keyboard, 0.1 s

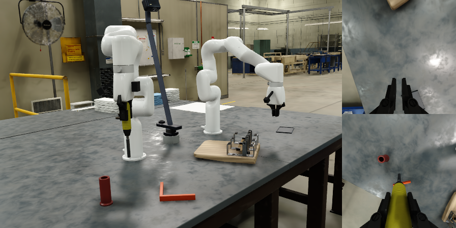R -177 216 1159, -2 100 -1, 23 1 97, 33. L 596 365 1811, 0 100 -1, -64 1 77, 11. Camera 538, -1 19 98, 100 4 0

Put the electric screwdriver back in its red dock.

R> a18 s15 e2 x33 L> x1
